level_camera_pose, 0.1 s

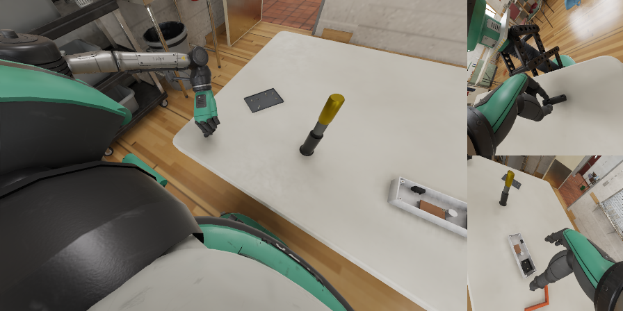R 532 178 -26, 0 100 0, -10 0 100, 96, tips 15 -12 123, 21 102 125, 4 106 125, -13 106 121, -28 104 102. L -122 445 361, 17 99 -1, 9 0 100, 4, tips 15 -33 124, 16 -59 125, 7 -45 63, -10 -43 56, -22 -42 51. Base. Head 35 54. Camera 495, -8 87 48, 100 9 0
R633545243500600500490500600096t500500500i500500500m500500500r500500500l500500500 L469611340517599499509500600004t500500500i500500500m500500500r500500500l500500500 B500500500 E500500

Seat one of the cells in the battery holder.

Ri501503499 L470613340501600501509499600000t501487496i502513496m500500501l501500501
